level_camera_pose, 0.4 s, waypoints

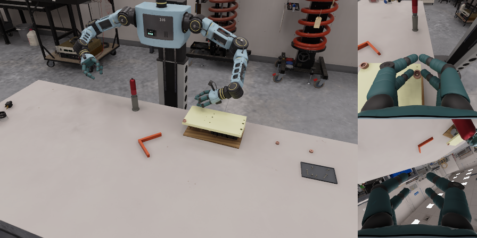R -471 669 1358, 51 42 -75, 84 -45 32, 35, tips 18 -26 131, 19 25 131, -19 25 131, -19 -25 131. L 105 785 1256, -83 47 32, 35 -1 94, 0, tips 18 10 129, 19 -6 128, -19 -15 130, -19 15 130. Base. Camera 929, 0 59 81, 100 0 0
R382667589551542425584455532035t500500500i500500500m500500500r500500500 L526696564417547532535499594000t500500500i500500500m500500500r500500500 B500500500

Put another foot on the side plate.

R382667589551542425584455532034t500501500i500499500 L523697565417547532535499594001i500499500m500507498r500494498
